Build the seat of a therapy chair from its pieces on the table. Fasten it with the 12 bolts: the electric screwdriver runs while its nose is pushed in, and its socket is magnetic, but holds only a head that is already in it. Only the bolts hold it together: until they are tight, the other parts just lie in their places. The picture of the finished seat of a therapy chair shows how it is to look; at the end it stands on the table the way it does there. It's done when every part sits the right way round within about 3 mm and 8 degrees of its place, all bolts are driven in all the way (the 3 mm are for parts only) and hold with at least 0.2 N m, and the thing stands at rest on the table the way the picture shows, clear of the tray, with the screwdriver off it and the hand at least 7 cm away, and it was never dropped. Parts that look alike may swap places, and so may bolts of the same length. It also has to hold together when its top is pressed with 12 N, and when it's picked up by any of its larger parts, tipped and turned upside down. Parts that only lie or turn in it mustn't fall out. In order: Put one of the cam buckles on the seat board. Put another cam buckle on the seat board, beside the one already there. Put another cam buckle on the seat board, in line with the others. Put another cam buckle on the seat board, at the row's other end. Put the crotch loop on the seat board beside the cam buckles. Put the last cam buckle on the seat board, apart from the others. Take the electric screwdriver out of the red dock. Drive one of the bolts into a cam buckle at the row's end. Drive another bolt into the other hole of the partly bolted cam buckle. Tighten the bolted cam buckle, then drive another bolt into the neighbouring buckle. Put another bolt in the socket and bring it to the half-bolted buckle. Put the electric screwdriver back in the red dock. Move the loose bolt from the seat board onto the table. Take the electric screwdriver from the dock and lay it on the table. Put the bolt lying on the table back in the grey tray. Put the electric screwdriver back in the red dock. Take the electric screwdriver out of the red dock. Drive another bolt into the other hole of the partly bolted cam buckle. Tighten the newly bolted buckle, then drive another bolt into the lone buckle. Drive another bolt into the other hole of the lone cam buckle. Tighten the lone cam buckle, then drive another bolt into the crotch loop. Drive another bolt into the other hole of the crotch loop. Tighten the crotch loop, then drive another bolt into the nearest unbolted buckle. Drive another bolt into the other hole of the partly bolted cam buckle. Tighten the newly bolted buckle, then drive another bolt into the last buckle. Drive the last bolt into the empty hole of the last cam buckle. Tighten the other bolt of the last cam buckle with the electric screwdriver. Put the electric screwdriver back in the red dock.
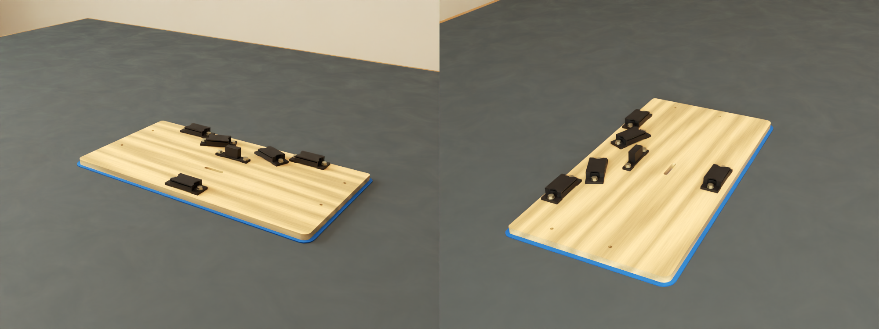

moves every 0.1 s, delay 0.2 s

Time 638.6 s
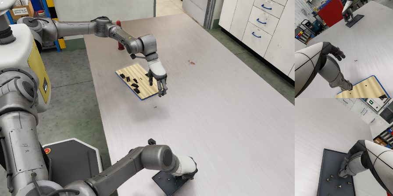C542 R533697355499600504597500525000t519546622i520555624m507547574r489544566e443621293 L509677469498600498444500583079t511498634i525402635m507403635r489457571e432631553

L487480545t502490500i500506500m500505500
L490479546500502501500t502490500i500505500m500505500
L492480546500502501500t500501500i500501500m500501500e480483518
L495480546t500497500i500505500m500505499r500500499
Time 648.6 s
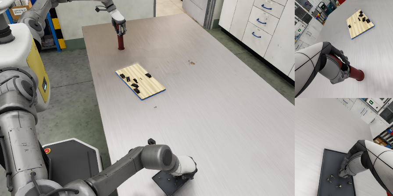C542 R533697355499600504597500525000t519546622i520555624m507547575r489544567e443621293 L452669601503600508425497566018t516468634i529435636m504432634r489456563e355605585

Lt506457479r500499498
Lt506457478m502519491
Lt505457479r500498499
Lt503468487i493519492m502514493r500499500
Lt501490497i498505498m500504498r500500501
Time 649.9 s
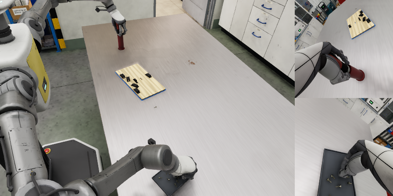C542 R533697355499600504597500525000t519546622i520555624m507547575r489544567e443621293 L453669602504600509425497566025t515472634i529432635m503429634r489455561e355605585

Lt499505500i496493500m502493501r500501506
Li498500500r500501504
Lm501501500r500500503
L499497499m501502500
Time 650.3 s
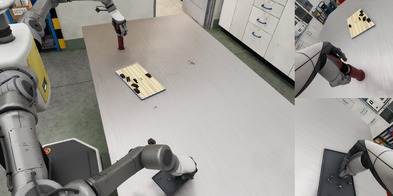C542 R533697355499600504597500525000t519546622i520555624m507547575r489544567e443621293 L453669602504600509425497566048t514480634i526415635m506417635r489456569e355605585

L499496499i500501500r500500501
L500496500
L501498500
L501501500
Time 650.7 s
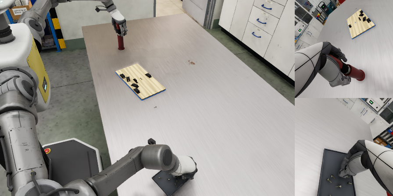C542 R533697355499600504597500525000t519546622i520555624m507547575r489544567e443621293 L453668602504600509424497565046t514480634i526418635m507418636r489456571e354604585

L500502500
L500501500
hold
hold
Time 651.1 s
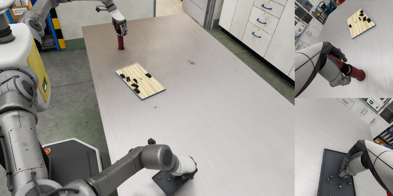C542 R533697355499600504597500525000t519546622i520555624m507547575r489544567e443621293 L453669602504600509425497566046t514480634i526419635m507418636r489457571e355605585

Lt500499500i500502500m500503500
Lt501496500i500505500m500505500
Lm500505500
Lt501496500i500504500m500506500
Lt501497500i500504500m500505500
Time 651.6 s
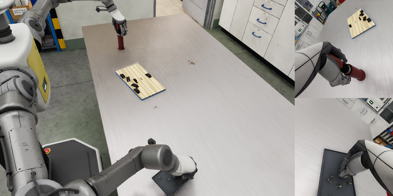C542 R533697355499600504597500525000t519546622i520555624m507547575r489544567e443621293 L453669602504600509425497566038t514477634i526423635m507423636r489457571e355605585

Lt500497500i500504500m500506500
Lt501497500i500504500m500506499
Lt501497500i500504500m500506499
Lt501496500i500504500m500501499
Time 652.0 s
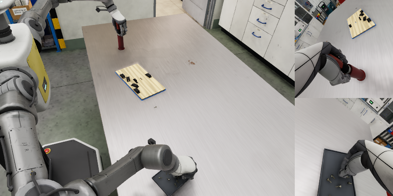C542 R533697355499600504597500525000t519546622i520555624m507547575r489544567e443621293 L453669602504600509425497566030t515474634i526427635m507429636r489457571e355605585

Li500504500
Lt500501500i500505500
Li500505500
Lt500498500i499501500
Lt502479495i498509497m499508497r500500498
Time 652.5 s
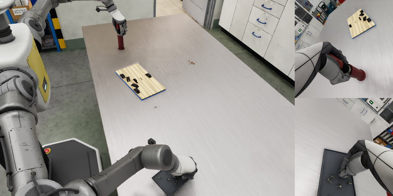C542 R533697355499600504597500525000t519546622i520555624m507547575r489544567e443621293 L453668602504600509424497565026t515473634i526432636m507430635r489457571e355605585

Lt504463486i497517493m499516493r500500497
Lt506455479i496523490m499520491r500500497
Lt505457479i496524489m499517492r500500497
Lt505456479i496526489m499517492r500500497
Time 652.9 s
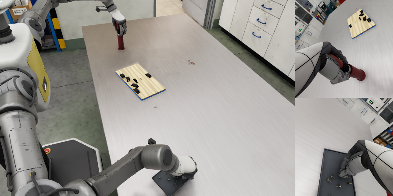C542 R533697355499600504597500525000t519546622i520555624m507547575r489544567e443621293 L453669602504600509424497565020t515469634i526432635m506434633r489457569e355605585

Lt505457479r500500497
Lt505457479r500500497
Lt505457478r500499497
Lt505457479r500499497
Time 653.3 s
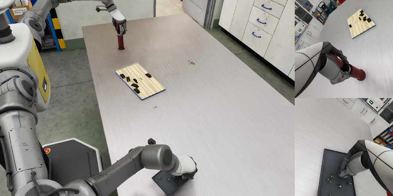C542 R533697355499600504597500525000t519546622i520555624m507547575r489544567e443621293 L453668602504600509424497565018t515469634i528432635m505436633r489457565e355605585

Lt505457479r500499497
Lt505457479r500499498
Lt505457479m501515493
L499496498t505457479r500498499
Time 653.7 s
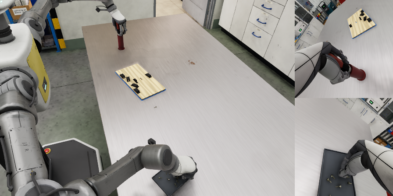C542 R533697355499600504597500525000t519546622i520555624m507547575r489544567e443621293 L453668602504600509424497565018t515468634i528432635m505436633r489455561e355605585

L499490498t505457479
L498477498t505457479
Rr500500499 L498465499t505457479
L499461499t505457479e503487498
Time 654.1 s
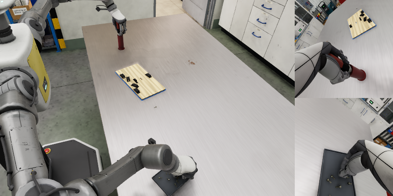C542 R533697355499600504597500525000t519546622i520555624m507547575r489544567e443621293 L453664602504600509424497565018t515468634i529433635m507435634r489453560e354603585

L501460499t505457479
Rr500500501 L501459499t505457479
Rr500500501 L500460500t505457479
L499468500t505457479
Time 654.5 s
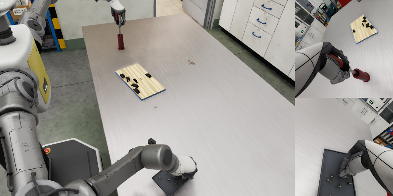C542 R533697355499600504597500525000t519546622i520555624m507547575r489544566e443621293 L453648602504600509424497565018t516468634i529433635m507435634r489453560e355598584

L499478499t505457479i492525489
Rr500500499 L500488499t505457479
L500494499t505457479m499516492
Lt505456478
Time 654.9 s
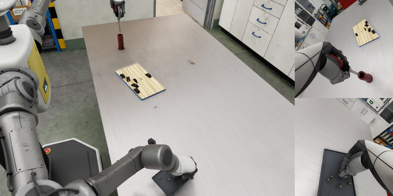C542 R533697355499600504597500525000t519546622i520555624m507547575r489544567e443621293 L453638602504600509424497565019t515469634i521432635m506435634r489453560e356596584

Lt505456478
Lt504456479
Lt504456479
Lt504456479
Lt503456479
Lt503456479
Lt503456479
Lt502456479
Lt502456479
Lt502456479
Lt501457479
Lt501457479
Lt501457479
Lt500456479
Lt500457479
Lt500457479
Lt499457479
Lt499457479
Lt499457479
Lt498457479
Lt498457479
Lt498457479
Lt497457479
Lt497457479
Lt497457479
Lt496457479
Lt496457479
Lt496457479
Lt495457479
Lt495457479
Lt495456479
Lt495456479
Lt495456479
Lt495457479
Lt495457479
Lt495457479
Lt495456479
Lt495456479
Lt495457479
Lt495457479
Lt495457479
Lt495456479
Lt495456479
Lt495457479
Lt495457478
Lt495457478m499516491
Lt495456479
Lt495456479m500516492
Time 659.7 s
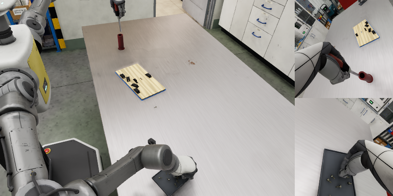C542 R533697355499600504597500525000t519546622i520555624m507547575r489544566e443621293 L453638602504600509424497565019t515469634i519432635m506435634r489453560e356596584

Lt495457478i503528488m502514493
Lt495457479m502513494
Lt495457478m502514493
Lt495457479i501526490
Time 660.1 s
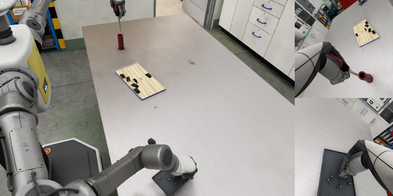C542 R533697355499600504597500525000t519546622i520555624m507547575r489544566e443621293 L453638602504600509424497565019t515469633i520432635m504436633r489453560e356596584

Lt495457479m501515493
Lt495457479i498523491m499516492
Lt496457478i493515494
Lt496457479m499513493
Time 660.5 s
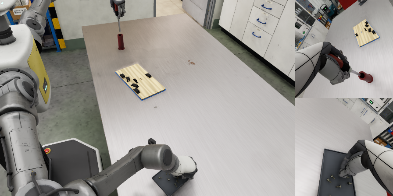C542 R533697355499600504597500525000t519546622i520555624m507547575r489544566e443621293 L453638602504600509424497565016t515469633i532434635m507437633r489453560e356596584

Lt496457479i494519493m501512494
R499498499 L502497495500499500500t495458479i495522491
R499494499 L506496488500498500500t495458479
R500488503499497501500r500500501 L513495477500495500500t495458479
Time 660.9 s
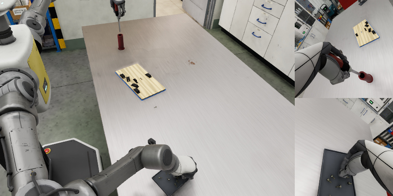C542 R533697355498600504597500525000t519546622i520555624m507547575r489544566e443621292 L454638602504600509424497565017t516468633i528432636m505438633r489453560e356596584

R501482508499492504500 L520493467500493500500t495458479i494521492
R502480514498485507500m500500501 L527493461500492500500t495458479
R502480521497478509500r500500501 L532494458500491499500t495458479
R502481527497473510500r500500501 L533496457500491499500t495458479e524505502
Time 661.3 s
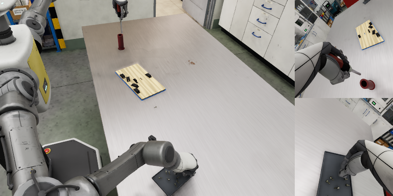C542 R533692357494600503594505533000t519546622i520556624m507547575r489544566e446616294 L461636591502600509419496559017t516468633i528432635m506438633r489453560e359597584

R501483529497471509500m500500501 L532497457499491500500t495458479
R499484530499471507500r500500501 L530497457499491500500t495458479
R498486530501470506500 L529497457499491500500t495458479
R498488530502470504500 L527497457498491501500t495458479i495522491
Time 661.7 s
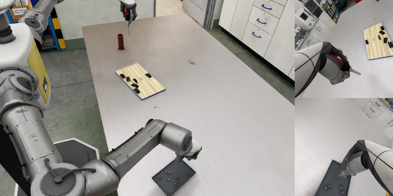C542 R534685368482598493572518567000t519546622i520556624m507547576r489544567e458616302 L475635573500600509412496547017t516468633i528432635m506438633r489453560e370600585

R496491530503471501500 L525499456497491502500t495458479e537506494
R495493530505472498500 L523501455495492504500t495458479
R495494529506473496500 L521501454494492504500t495458479i493520492
R494496528507473494500 L519502452494491504500t495458479
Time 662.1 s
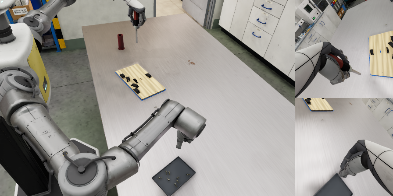C542 R533681381483598488536517592000t519546622i520556624m507547576r489544568e467620311 L487635553496600505406494535016t516468633i530433635m506438633r489453560e386602582

R493499527509474491500 L516503451493491505500t496458479
R492500526510475489500 L515504450492491505500t495458479i494522491
R491502525510476488500e504512507 L514504449492491505500t495458479e535505485
R490504524511477487500 L515504450492491504500t495458479
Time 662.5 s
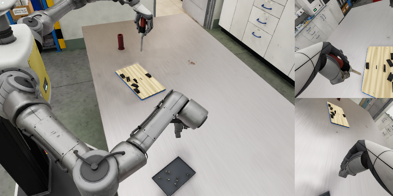C542 R532680394498600496497504600000t519546622i520556624m507547576r489544568e470626315 L496637532488599493403490523016t516468633i529432635m506438633r489453560e402605577

R490504524512477485500 L516505452492491504500t496458479i492520492
R490507523512477484500 L518506454492491504500t496458479
R490508522512477484500 L520507455492492503500t496458479i493521491
R488510521513478484500 L521508455492493503500t495458480i494524491
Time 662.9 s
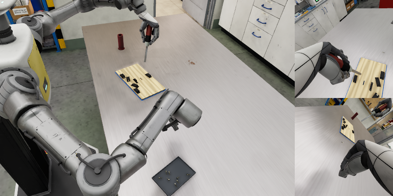C542 R529681406518597515462493592000t519546622i520556624m507547576r489544568e469632316 L503639509482596479402484511017t516468633i529432635m506438633r489453560e416608569

R488512521513478483500 L522509456491494503500t495458480
R488514520513478482500 L523511456491495503500t495458480e530512473
R489515519513478482500e497526509 L525513456491497502500t495459480i495525490
R491515517511480484500 L526512455491499502500t495459480
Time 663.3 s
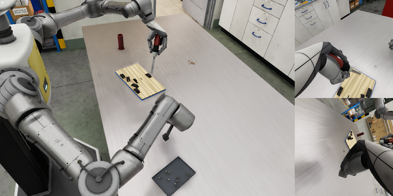C542 R525686416532585541431491572000t519546622i520556624m507547576r489544568e467644317 L513643489479591465402479503017t516467633i527431636m506438633r489453560e430613558

R493513514510484487500 L524510455492500502500t495459479
R494515510507489491500 L522513457492499502500t495458479i492522491
R497511505503494495500 L522513459492499502500t496458479
R497508502 L516517464493500501500t496458480i492523491
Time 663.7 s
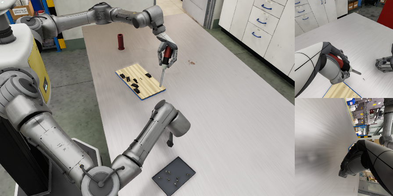C542 R522692424535569563413498550000t519546622i520556624m507547576r489544568e466653321 L524649468475585454403474505016t516468633i531433635m506438633r489453560e442618544

R498504501 L508521469495500500500t495459480i494525490m500512494
R499501501 L500522476t495459480
L495522482t495459479i495526489
L494518488t495459480
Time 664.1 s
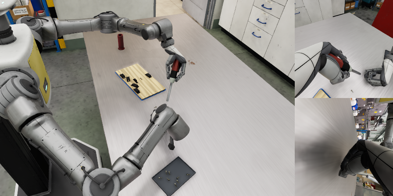C542 R521696425534567566411499547000t519546622i520556624m507547576r489544568e466654322 L530657452473580447404472507017t516467633i527431636m506438633r489453560e448625533

L495510493t495459480i493525490
L496504497t495458479i491522491
L498501499t496458480
Lt495459480i494525490
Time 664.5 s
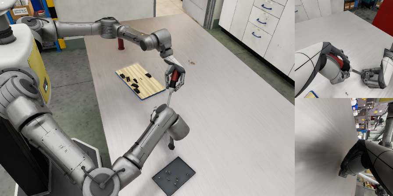C542 R521696425534567565412500547000t519546622i520556624m507547576r489544568e466654322 L529664447473580447404473507016t516467633i529432636m506438633r489453560e448629532

Lt495459480
Lt495459480
L498498501t495459480
Lt495459480
Lt495459479i493525489
Lt495459479
Lt495459479
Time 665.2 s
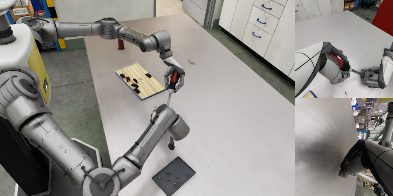C542 R521696425534567565412500547000t519546622i520556624m507547576r489544568e466654322 L528665447474580447404473507016t516467633i529432636m506438633r489453560e448629532

Lt496458480
Lt496458480
Lt496459479m499511494
Lt496458479
Lt496458479
Lt496459479i492525489
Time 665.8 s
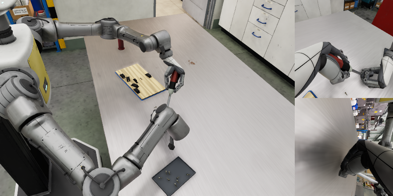C542 R521696425534567565412500547000t519546622i520556624m507547576r489544568e466654322 L529665447474580447404473507016t516467633i530432635m506438633r489453560e448629532

Lt496459479m500511494
Lt496459479
Lt496459479
Lt496459480i491526489
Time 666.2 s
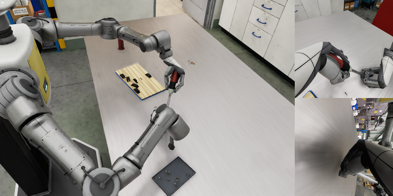C542 R521696425534567565412500547000t519546622i520556624m507547576r489544568e466654322 L529665447474580447404473507016t516467633i530433635m506438633r489453560e448629532

Lt496459480
Lt496459479
Lt496459480i494528488
Lt495459480
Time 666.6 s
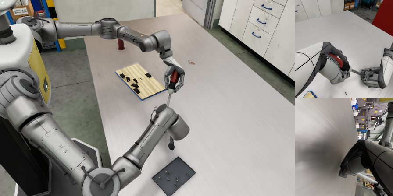C542 R521696425534567565412500547000t519546622i520556624m507547576r489544568e466654322 L529665447474580447404473507016t516467633i527431636m505438633r489453560e448629532

Lt495459480
Lt495459480
Lt495459480
Lt495459480
Lt495459480
Lt495459480m501511495
Lt495459480
Lt495459480i495529487
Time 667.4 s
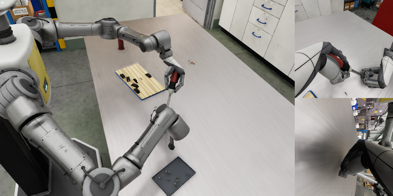C542 R521696425534567565412500547000t519546622i520556624m507547576r489544568e466654322 L529665447474580447404473507016t516467633i526431636m505438633r489453560e448629532

Lt495459480
Lt494459480
Lt494459480
Lt494459480
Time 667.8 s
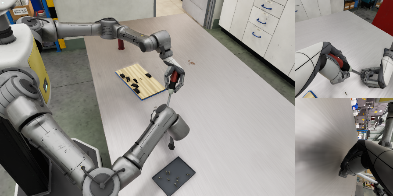C542 R521696425534567565412500547000t519546622i520556624m507547576r489544568e466654322 L529665447474580447404473507017t516468633i525431636m505438633r489453560e448629532

Lt494459480
Lt494459480m501510495
Lt494459480
Lt494459480
Lt494459480
Lt494459480m500510495
Lt494459480
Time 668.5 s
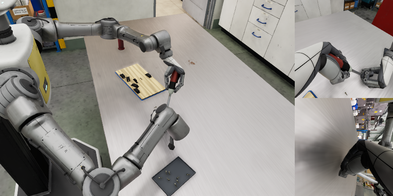C542 R521696425534567565412500547000t519546622i520556624m507547576r489544568e466654322 L529665447474580447404473507017t516468633i524431636m506438633r489453560e448629532

Lt494459480
Lt494459480
Lt494459480
Lt494459480
L498498502t494459480
R498495501499500500500 L495494506501500499500t494459480
R499489502498499501500t500502499i500497498 L490490512504500498500t494459480
R501479507492497504500t500500499i500499499m500500501r500500501 L482484522507500497500t494459480
R502472513486495507500t499496500i499503500m500500502r500499502 L475479532510500497500t494459480
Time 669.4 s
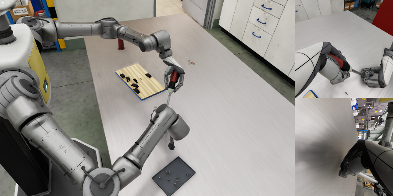C542 R521695425534568565411500546000t519546622i520556624m507547576r489544568e466653322 L527664449474581448404474506017t516468633i524431636m507438633r489453560e446628535

R502469518480493508500t499493500i499506500m500500502r500499503 L473477539512500496500t494459480e484477530
R502471521476492509500i499506500m500500502 L472479540512500496500t494459480
R502476522474492510500m500500502 L472479540513500496500t494459480
R502483522474492509500 L472480540513501496500t494459480
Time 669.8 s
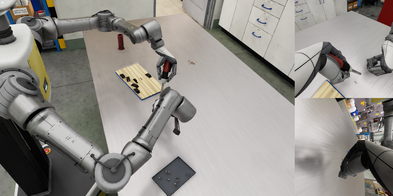C542 R522684430521584550408500539000t518542622i519560624m507547578r489543570e481641337 L518656463480590461402479502017t516468633i524431636m507438633r489453560e439619548

R501490521474492508500 L473483540514501496500t494459480
R500494520475493507500e519477568 L473486541515500496500t494459480e477479523
R500497516480494505500 L473490543515500496500t494459480m500509496
R499499511487496503500 L471493543514500496500t494459480
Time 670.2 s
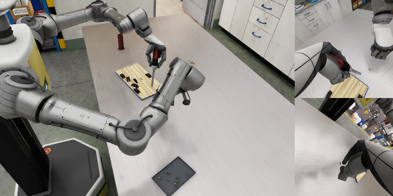C542 R523679438504599516404500527000t518539622i519562624m507547580r489543571e491630363 L506649481487597480401486498017t516468633i524431636m507438633r489453560e428611560

R499500505493498501500 L469497540514500497500t494459480
L469499536513500497500t494459480
L475500527510500497500t494459480
L483500519507500499500t494459480
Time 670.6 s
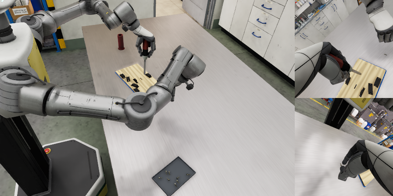C542 R523679441500600499402500522000t518539622i519562624m507547580r489543571e493627373 L494648500494600500400494495017t516468633i524431636m507438633r489453560e415606570

L492500510t494459480
Lt494459480
L499498499t494459480
Lt494459480
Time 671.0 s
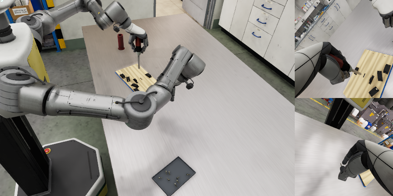C542 R523679441500600499402500522000t518539622i519562624m507547580r489543571e493627373 L488648508496600508400496495017t516468633i524431636m507438633r489453560e410606573

Lt494459480
Lt494459480
Lt494459480
Lt494459480
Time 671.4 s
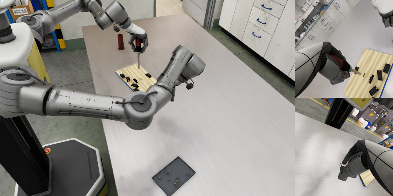C542 R523679441500600499402500522000t518539622i519562624m507547580r489543571e493627373 L488648508495600508400496495017t516468633i524431636m507438633r489453560e410605573

Lt494459480
Lt494459480
Lt494459480i498528488
Lt494459480
Lt494459480i499529487
Lt494459480i502531486
Lt494459480i501530486
Lt494459480i496527489m499506497
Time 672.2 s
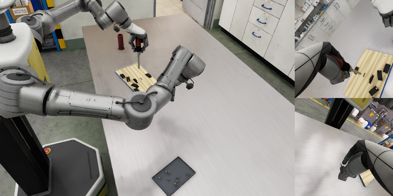C542 R523679441500600499402500522000t518539622i519562624m507547580r489543571e493627373 L488648508495600508400496495016t516467633i523431635m507438633r489453560e410605573

Lt495459479i495525489m499501499
Lt495459480i495526489
Lt495459480i493525490
Lt495460481i490519493m499508495
